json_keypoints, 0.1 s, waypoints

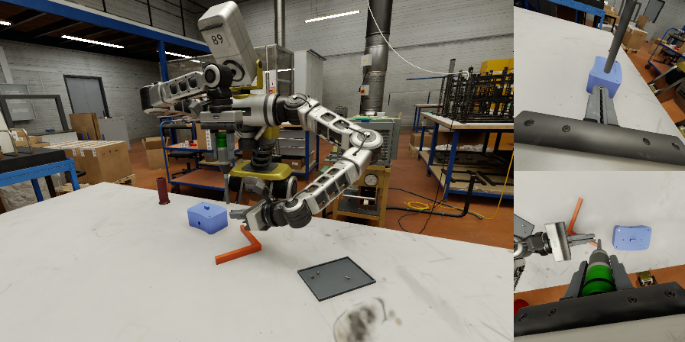R 377 105 265, 1 -1 -100, 3 -100 1, 35. L 384 130 84, -13 -96 -26, -99 13 2, 2. Base. Camera 934 491 406, -86 -44 -28, -44 90 -5
{"right": {"points": [376.0, 106.0, 384.5, 376.3, 132.6, 264.4, 377.9, 78.0, 264.7]}, "left": {"points": [399.5, 245.2, 114.8, 373.2, 131.6, 84.3, 394.6, 128.9, 83.8]}, "base": [0.0, 0.0, 0.000]}

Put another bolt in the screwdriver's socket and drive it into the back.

{"right": {"points": [376.5, 104.8, 385.4, 376.9, 126.9, 265.3, 378.2, 82.4, 265.4]}, "left": {"points": [407.9, 231.0, 98.6, 370.7, 119.3, 73.6, 390.2, 114.6, 73.4]}, "base": [-0.3, 0.0, 0.000]}
